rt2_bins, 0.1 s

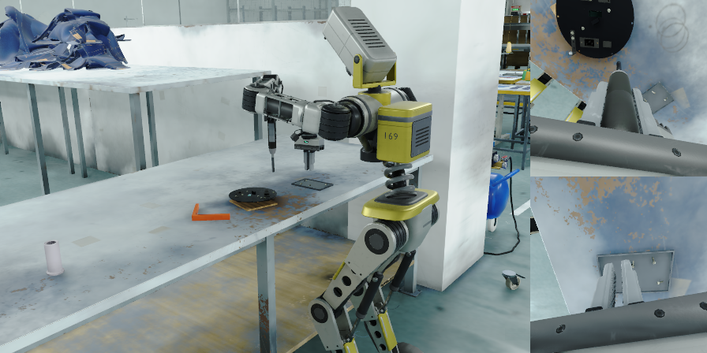R 417 -172 94, -2 4 -100, 99 11 -2, 10. L 484 -28 233, -1 -1 -100, 53 -85 0, 30. Base. Camera -794 1528 649, 62 -73 -27, -77 -64 -3

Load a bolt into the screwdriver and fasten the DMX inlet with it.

0 124 112 121 115 127 127 232 124 119 128 128 128 128 208 128 128 128
